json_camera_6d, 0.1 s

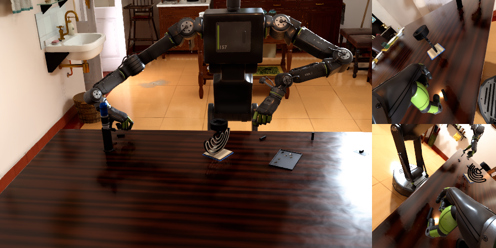R -308 36 1951, 3 89 46, 100 -5 3, 28, tips 16 17 107, 16 77 107, 6 44 74, -10 40 66, -21 39 60. L 339 7 1845, -2 89 45, 73 -29 61, 28, tips 16 -17 107, 16 -77 107, 6 -44 74, -10 -40 66, -22 -39 59. Base. Camera 828, -4 -92 -40
{"right": {"position": [-0.308, 0.036, 1.951], "rotation": [-0.054, -0.461, 0.886, 0.998, -0.054, 0.032], "gripper": 0.028, "thumb": [0.016, 0.017, 0.107], "index": [0.016, 0.077, 0.107], "middle": [0.006, 0.044, 0.074], "ring": [-0.010, 0.040, 0.066], "little": [-0.021, 0.039, 0.060]}, "left": {"position": [0.339, 0.007, 1.845], "rotation": [-0.679, -0.345, 0.648, 0.734, -0.289, 0.615], "gripper": 0.028, "thumb": [0.016, -0.017, 0.107], "index": [0.016, -0.077, 0.107], "middle": [0.006, -0.044, 0.074], "ring": [-0.010, -0.040, 0.066], "little": [-0.022, -0.039, 0.059]}, "base": [0.000, 0.000, 0.000]}

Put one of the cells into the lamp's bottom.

{"right": {"position": [-0.308, 0.036, 1.951], "rotation": [-0.054, -0.461, 0.886, 0.998, -0.055, 0.032], "gripper": 0.028, "thumb": [0.016, 0.017, 0.107], "index": [0.016, 0.077, 0.107], "middle": [0.006, 0.044, 0.075], "ring": [-0.010, 0.040, 0.066], "little": [-0.021, 0.039, 0.059]}, "left": {"position": [0.347, 0.030, 1.861], "rotation": [-0.670, -0.341, 0.659, 0.742, -0.293, 0.603], "gripper": 0.028, "thumb": [0.015, -0.017, 0.107], "index": [0.016, -0.077, 0.107], "middle": [0.006, -0.044, 0.074], "ring": [-0.010, -0.040, 0.066], "little": [-0.021, -0.039, 0.059]}, "base": [0.000, 0.000, 0.000]}
